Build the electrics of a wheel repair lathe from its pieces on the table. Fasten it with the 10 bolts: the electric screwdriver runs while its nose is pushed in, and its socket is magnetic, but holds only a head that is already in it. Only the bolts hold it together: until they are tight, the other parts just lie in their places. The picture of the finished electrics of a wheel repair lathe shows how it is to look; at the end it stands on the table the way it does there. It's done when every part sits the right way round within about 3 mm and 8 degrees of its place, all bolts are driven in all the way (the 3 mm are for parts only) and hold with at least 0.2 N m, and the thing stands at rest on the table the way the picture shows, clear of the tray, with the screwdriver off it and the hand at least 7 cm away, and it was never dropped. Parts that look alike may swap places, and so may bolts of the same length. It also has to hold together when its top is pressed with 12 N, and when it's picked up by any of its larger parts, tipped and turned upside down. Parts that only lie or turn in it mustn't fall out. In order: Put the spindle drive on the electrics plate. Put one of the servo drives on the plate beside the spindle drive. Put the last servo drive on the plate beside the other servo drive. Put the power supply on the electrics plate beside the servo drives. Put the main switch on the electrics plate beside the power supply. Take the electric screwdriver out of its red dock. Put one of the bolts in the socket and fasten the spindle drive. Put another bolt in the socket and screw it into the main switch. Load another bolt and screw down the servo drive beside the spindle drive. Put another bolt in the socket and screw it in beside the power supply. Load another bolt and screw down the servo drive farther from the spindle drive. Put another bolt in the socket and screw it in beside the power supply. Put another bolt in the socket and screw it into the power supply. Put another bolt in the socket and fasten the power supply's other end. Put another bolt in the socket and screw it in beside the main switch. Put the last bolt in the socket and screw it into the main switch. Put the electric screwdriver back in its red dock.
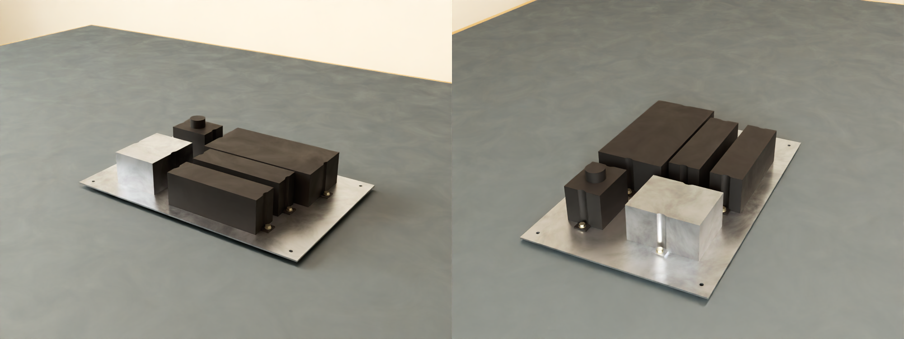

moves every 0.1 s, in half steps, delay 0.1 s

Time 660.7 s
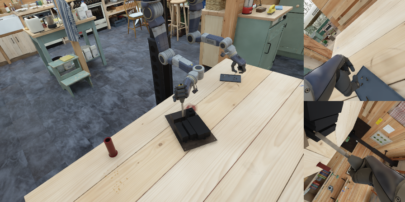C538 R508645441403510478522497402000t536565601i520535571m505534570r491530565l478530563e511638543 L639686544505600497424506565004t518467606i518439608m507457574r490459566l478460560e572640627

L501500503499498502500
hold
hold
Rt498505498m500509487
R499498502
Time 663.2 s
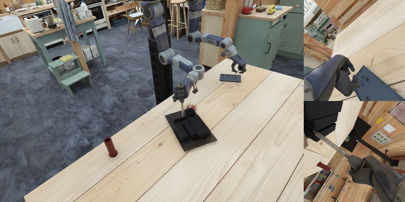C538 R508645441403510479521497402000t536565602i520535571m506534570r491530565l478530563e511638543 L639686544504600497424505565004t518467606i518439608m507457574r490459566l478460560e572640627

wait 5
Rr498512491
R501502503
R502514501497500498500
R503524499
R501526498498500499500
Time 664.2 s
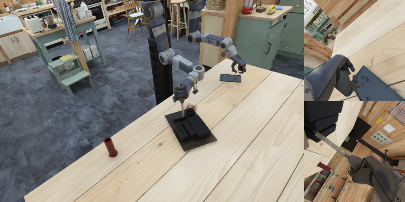C538 R508648441403510479521496402000t536565602i519535571m506534570r491530565l478530563e511637543 L639686544504600497424505565004t518467606i518439608m507457574r490459566l478460560e572640627

R501526498
R501528498i502507483l502510486
R499524497
R502516494r499512491
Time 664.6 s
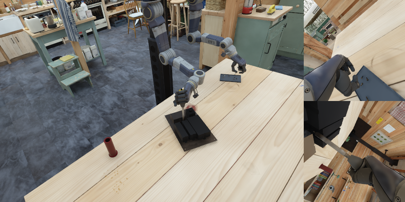C538 R509653440403510479521496402000t536565602i520535571m506534570r491530565l478530563e512637542 L639686544504600497424505565004t518467606i518439608m507457574r490459566l478460560e572640627

R503510492
R501508496
R500506500
R500504500
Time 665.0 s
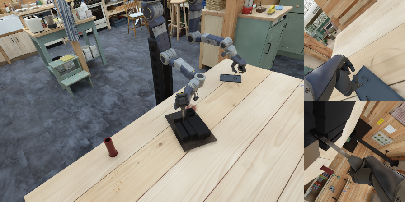C538 R509657438403510478521496402000t536565602i520535571m506534570r491530565l478530563e513637540 L639686544504600497424505565004t518467606i518439608m507457574r490459566l478460560e572640627

R499506502
R499506504
R498504506
R497502508
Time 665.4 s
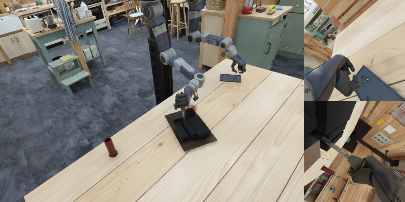C538 R509657439403510478521496402000t536565602i520535571m506534570r491530565l478530563e512637540 L639686544504600497424505565004t518467606i518439608m507457574r490459566l478460560e572640626

R496502509
R496502509
R497500508
R500496507
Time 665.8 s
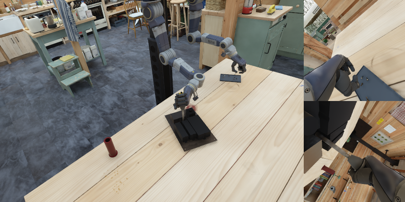C538 R509658440403511478521495402000t536565602i520535571m506534570r491530565l478530563e512637541 L639686544504600497424505565004t518467606i518439608m507457574r490459566l478460560e572640626

hold
R499498502
R499500497l501510486
R501500496
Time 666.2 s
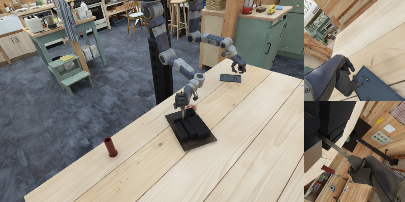C538 R509658440403510479521495402000t536565602i520535571m506534570r491530565l478530563e512637541 L639686544504600497424505565004t518467606i518439608m507457574r490459566l478460560e572640627

hold
Rt498505498
hold
hold
Rt498505497
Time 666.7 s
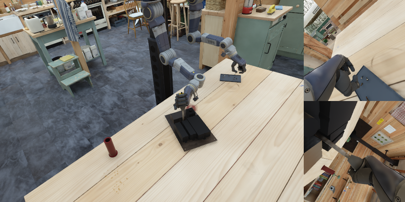C538 R509658439403510479521495402000t536566601i519535571m505534570r491530565l478530563e512637541 L639686544504600497424505565004t518467606i518439608m507457574r490459566l478460560e572640627

hold
hold
hold
hold
Rt498505496
hold
hold
hold
hold
Rm499509488
hold
Rt498504498
Rr498512490
Ri501508484
Rt497504498
hold
hold
hold
hold
Rm500509487r499512491
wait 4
R500500500
R501502498503500499500
R502504497504500501500
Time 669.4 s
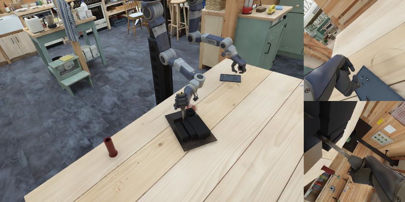C538 R509658439403510479521496402000t536566601i519535571m505534570r491530565l478530563e513637540 L639686544504600497424505565004t518467606i518439608m507457574r490459566l478460560e572640627

R501508496504500501500
R501510496504500501500
R501510496504500501500
R501512496504500501500m500509488
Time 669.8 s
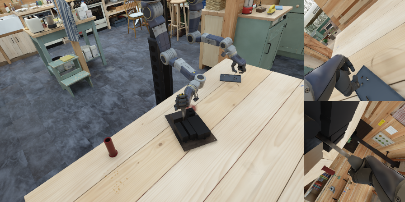C538 R510659438403510479521499402000t536565601i519535571m505534570r491530565l478530563e514636539 L639686544504600497424505565004t518467606i518439608m507457574r490459566l478460560e572640626

R501514496504500501500
Rt498505498i502507484
R500514500502500501500l502510486
hold
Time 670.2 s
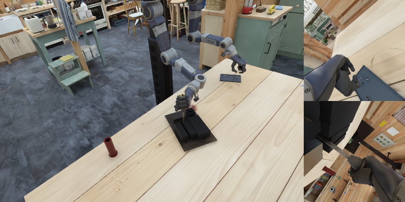C538 R510659437403510479521501402000t536565602i520535571m505534570r491530565l478530563e514636538 L639686544504600497424505565004t518467606i518439608m507457574r490459566l478460560e572640626

hold
hold
Rm501509487
hold
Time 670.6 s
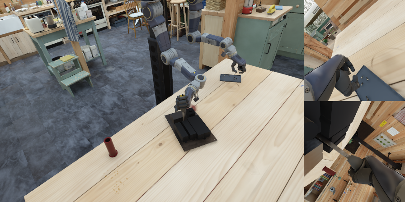C538 R510659437403511479521501402000t536565602i520535571m505534570r491530565l478530563e514636538 L639686544504600497424505565004t518467606i518439608m507457574r490459566l478460560e572640626

hold
hold
hold
hold
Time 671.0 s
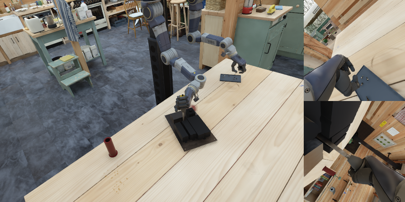C538 R510660437403510479521501402000t536565602i520535571m506534570r491530565l478530563e514636538 L639686544504600497424505565004t518467606i518439608m507457574r490459566l478460560e572640626

R501510503
Rt498506496m500509487
hold
hold
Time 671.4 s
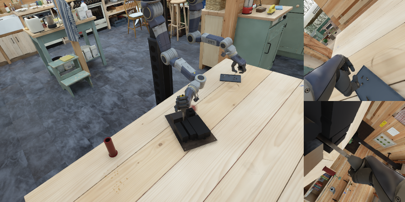C538 R510660437403510479521501402000t536565602i520535571m506534570r491530565l478530563e514636538 L639686544504600497424505565004t518467606i518439608m507457574r490459566l478460560e572640626

hold
hold
hold
Rm499509487
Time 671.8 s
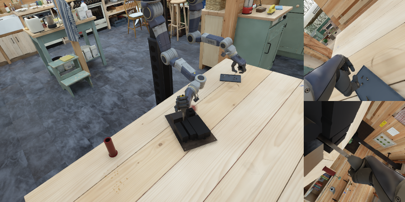C538 R510660437403510479521501402000t536565602i520535571m506534570r491530565l478530563e514636538 L639686544504600497424505565004t518467606i518439608m507457574r490459566l478460560e572640626

hold
hold
hold
hold
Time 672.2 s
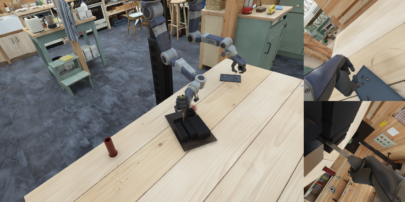C538 R510660437403510479521501402000t536565602i520535571m505534570r491530565l478530563e514636538 L639686544504600497424505565004t518467606i518439608m507457574r490459566l478460560e572640626

hold
Ri502507483
hold
hold
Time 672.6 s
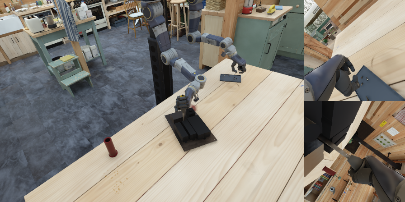C538 R510660437403510479521501402000t536565602i520535571m505534570r491530565l478530563e514636538 L639686544504600497424505565004t518467606i518439608m507457574r490459566l478460560e572640626

hold
Rm500509487
Rr499512490
hold
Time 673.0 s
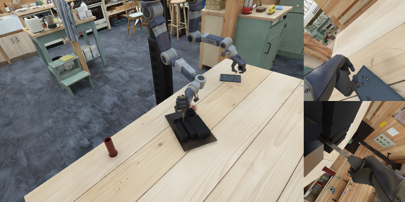C538 R510660437403510479521501402000t536565602i520535571m505534570r491530565l478530563e514636538 L639686544504600497424505565004t518467606i518439608m507457574r490459566l478460560e572640626

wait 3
Rt497505497
hold
hold
R501502503
R501494503l502511487
R501484503
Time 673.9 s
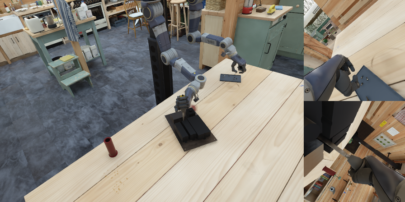C538 R510659437403510479521501402000t536565602i520535571m505534570r491530565l478530562e514636538 L639686544504600497424505565004t518467606i518439608m507457574r490459566l478460560e572640626

R499474504
R498456506
R497448508
R498448506l501510487
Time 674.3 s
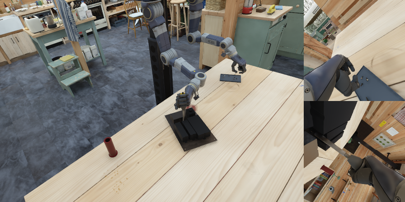C538 R510653437403509479521501402000t536565602i520535571m505534570r491530565l479530563e513636540 L639686544504600497424505565004t518467606i518439608m507457574r490459566l478460560e572640627

R499454504
R498466503
R496474502
R498480503r498512490
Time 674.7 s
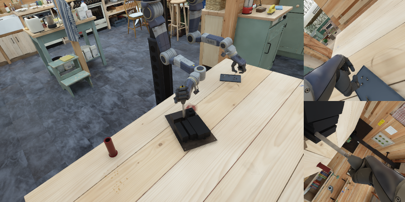C538 R509645438403510479521501402000t536565602i520535571m505534570r491530565l479530562e513637541 L639686544504600497424505565004t518467606i518439608m507457574r490459566l478460560e572640627

R498486503
R498490503t498505497
R499494502
hold
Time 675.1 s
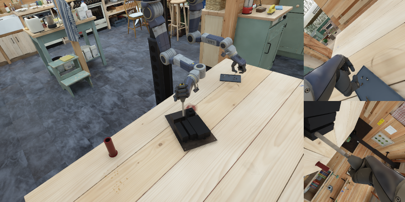C538 R509642438403509479521501402000t536565602i520535571m505534570r491530565l479530562e513637541 L639686544504600497424505565004t518467606i518439608m507457574r490459566l478460560e572640627

hold
hold
hold
Rl501510488
hold
hold
Ri501508484
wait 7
Rl501510487
hold
hold
hold
hold
Rt497505498
hold
Ri502507483m500509487
hold
hold
hold
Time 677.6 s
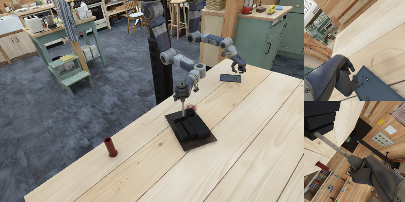C538 R509642438403509479521501402000t536565602i520535571m506534570r491530565l478530563e513637541 L639686544504600497424505565004t518467606i518439608m507457574r490459566l478460560e572640627

hold
Rt498506496
hold
hold
Rr499512490
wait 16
L499502502500498500500
Rr498512490l500510486 L497514501500496500500
L497526501498494499500
L496534502498490499500
Rl501510487 L498540503500490500500
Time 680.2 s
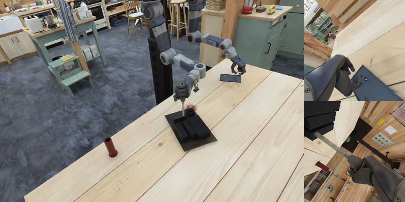C538 R509642438403509479521501402000t536565602i520535571m506534570r491530565l478530562e513637541 L639690544505600497421506562004t518467606i518439608m507457574r490459566l478460560e572640627

L498540503500490500500
L499536502500492500500
L499524502500496500500
L499514502
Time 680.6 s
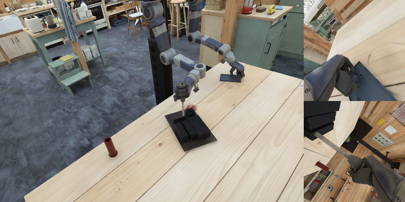C538 R509642438403509479521501402000t536565602i520535571m506534570r491530565l478530562e513637541 L638699544504600497417505556004t518467606i518439608m507457574r490459566l478460560e572640626

L499508502
L498506503
Rl502510487 L498506503t500499500i500502500m500500499
Lt501496499i501504498m500500497r500500497l501500498
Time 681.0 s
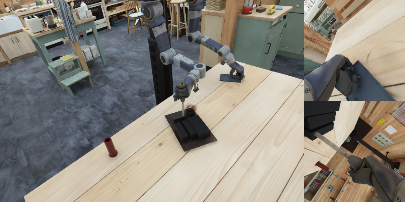C538 R509642438403509479521501402000t536565602i520535571m506534570r491530565l478530562e513637541 L638700544505600497417506556003t518466606i518439608m507457574r490459566l478460560e572640626

Li501505498
R501496503 Lt500497499m500500497r500500497l501500497
Lt499503502i499498502m500500499r500501500l501500500
Lm500500502r500500502l500500502
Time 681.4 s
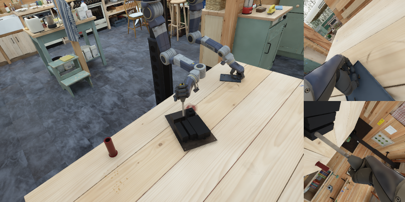C538 R509642438403509479521501402000t536565602i520535571m506534570r491530565l478530562e513637541 L639700543505600497417506556000t518462605i519443606m507457571r490459563l479460557e572640626

Li499496502r500500502l500500502
Lt500503501i499497502r500500502l500500502
Lt500497501i500503501m499499502
Rr499512491
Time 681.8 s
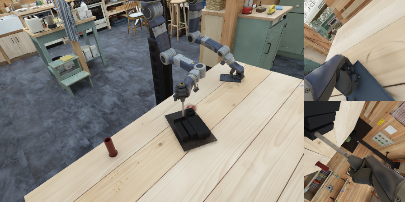C538 R509642438403509479521501402000t536565602i520535571m506534570r491530565l478530562e513637541 L638700543505600497417506556001t518464606i518441608m506457573r490460566l479461560e572640626

Li501505500
Rt498506496 Lt500498500i501505500
Li501505500
Rr499512490 Lt500498500i500504500
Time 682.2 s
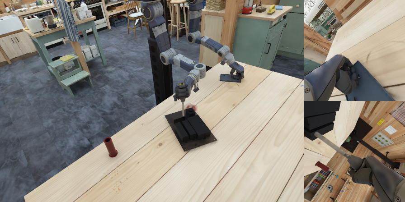C538 R509642438403509479521501402000t536565602i520535571m506534570r491530566l478530562e513637541 L639700543505600497417506556000t518461606i519447608m506456574r490460566l479461560e572640626

Rm499509487 L498506503t500500501i499500500
Lt500500499i500501499m500500499l500500499
Lt501499499i501502499m500500497r500500497l500500497
hold
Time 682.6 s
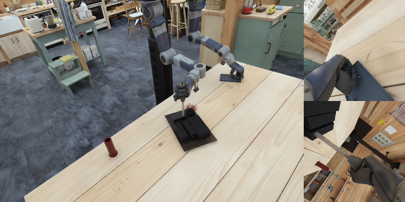C538 R509642438403509479521501402000t537565601i520535571m505534570r491530565l478530562e513637541 L639700543505600497417506556000t518461605i519447607m506456573r490460565l479461559e573640626

Lt500498499i500503499m500500497r500500497
Lm500500497r500500497l500500498
Rr498512490 Lm500500497l500500498
Rt497505497 Lm500500497r500500497l500499498
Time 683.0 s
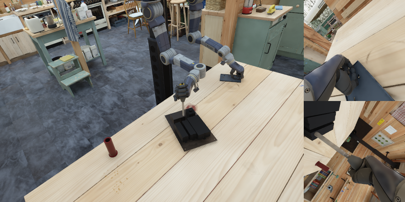C538 R509642438403509479521501402000t537565601i520535571m505534570r491530565l478530562e513637541 L639700543505600497417506556000t518461605i519448607m506456569r490460561l479460555e573640626

Ri501508484m500509487 Lm500500497r500499498l501499498
Lt501494497i501506497l500499498
Lt501491496i501508496r500498499
Li502509495
L497506505t501491495
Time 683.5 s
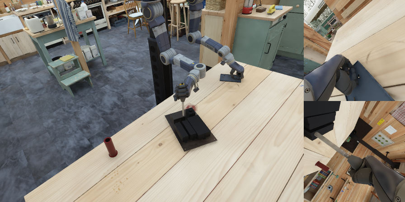C538 R509642438403509479521501402000t536566601i519535571m505534570r491530565l478530562e513637541 L639700543505600497417506556000t518460605i519448607m506456566r490458559l478459553e573640626

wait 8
Rt498504498i502507483
hold
hold
L497504505
L497502505
L497494505
L497486505502500501500
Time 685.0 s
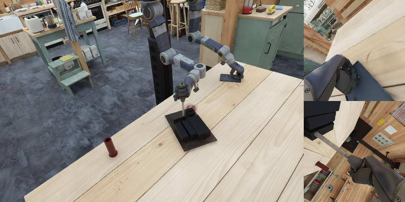C538 R509642438403509479521501402000t536565602i520535571m505534570r491530565l478530562e513637541 L638700543505600497417506556000t517460605i519448607m506456566r490458559l478459553e572640626

L498474503
L498470503t501490494i502510494
Rl502511487 L499478504t501489494
Li502511493
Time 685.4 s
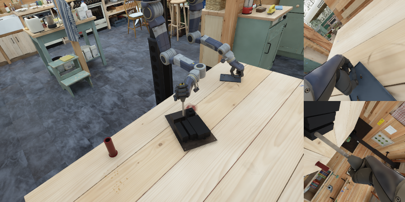C538 R509642438403509479521501402000t536565602i520535571m505534570r491530565l478530562e513637541 L638695544504600497417505556000t517460605i519448607m506456566r490458559l478459553e572640627

Lt502488493m500500499r500500499
Lt502488492i502512492
Lt502487492
Lt502486491i502513491l500500499
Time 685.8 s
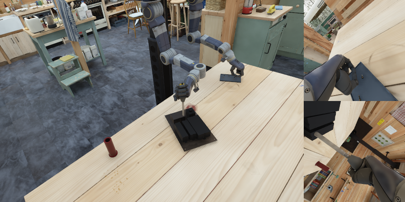C538 R509642438403509479521501402000t536565602i520535571m505534570r491530565l479530562e513637541 L638695544504600498417505556000t517460606i520448608m506456565r490458558l478459553e572640627

Lm500499499
Li503514490r500499499l500499499
Lt503485490
Lt503484489i503515489m500500499
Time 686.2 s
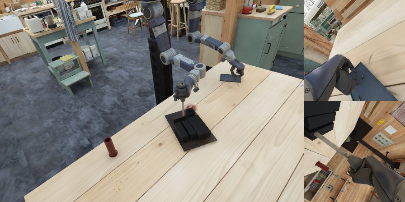C538 R509642438403509479521501402000t536565602i520535571m505534570r491530565l479530562e513637541 L638694544504600498417505556000t517460606i519448608m506455564r490457557l478458552e572640627

Rt498505497m500509487 Lr499500499
Lm500500499l501500499
hold
Ll500500499
Rl501510488
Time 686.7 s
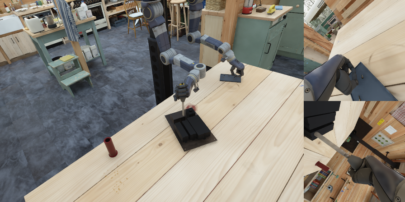C538 R509642438403509479521501402000t536565602i520535571m506534570r491530565l478530562e513637541 L638694544504600498417505556000t517460606i519448608m506455563r489457556l478458551e572640627

Lr500499499
L499490502
L501468503m500500499
R508498505501494498500 L503450507501504498500
R525496514503486495500 L505438510501512491500
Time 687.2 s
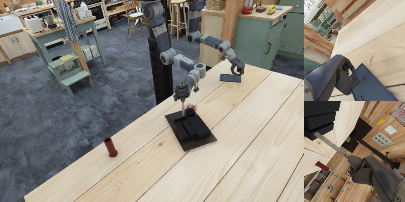C538 R510642438403510478523502403000t536565602i520535571m506534570r491530565l478530562e513637541 L638688544505600498418505557000t517460606i519448608m506455563r490457556l478458551e572640627

R540492519504476491500l501510487 L506436513501520484500
R551490521505470489500 L506440516500524481500
R555490522508466488500 L507444519501528479500
R557492523508464488500r499512491 L508442517503528478500
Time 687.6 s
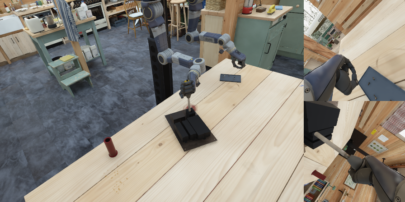C538 R521641441411517458543504410000t536565602i520535571m506534570r491530565l478530562e508639547 L640675547518598497431515571000t517460606i519448608m506455562r490457556l478458551e568640630

R557492526506464487500 L506440516501528477500
R556492524506466487500 L507438519500530478500
R554492523508466488500r499512490 L507440522501530479500
R555492522507464490500 L507440522503528478500
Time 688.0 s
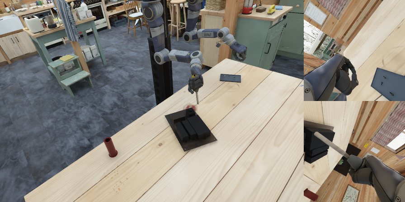C538 R534640446427527438566503425000t536565602i520535571m506534570r491531566l478530562e502640552 L643662551533594492451524584000t517460606i519448608m506455562r490457556l478458551e564639633

R556492520507464490500 L507442519503528478500
R555492519508464488500 L505442518501530477500
R556492520508464488500 L506444516500530478500
R555492522508466488500 L505448515501530479500
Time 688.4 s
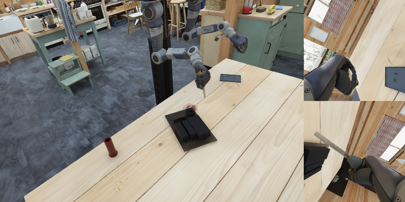C538 R547639449449535422584501445000t536565602i520535571m506534570r491531565l478530562e498640554 L645649554546587484476530592000t517460606i519448608m506455562r490457556l478458551e562639633

R557492523506466487500 L502454511503530478500
R555492522508464488500 L502458508501528477500
R553492521508464488500 L500464507501528477500
R552492520508464488500 L497472505503528478500
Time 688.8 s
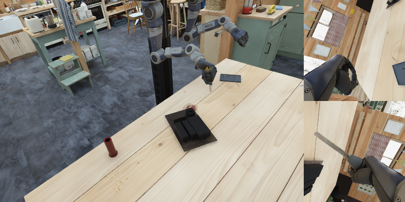C538 R561638453474542413595496469000t536565602i520535571m506534570r491531565l478530562e496640555 L646639556555579474502531595000t517460606i519448608m506455562r490457556l478458551e563639632

R553494518508464488500 L492476502501530479500
R553494518508464488500r498512490 L488482497501530479500
R553494518508464488500 L484490492500530481500
R553494518509464489500 L478498486499532483500
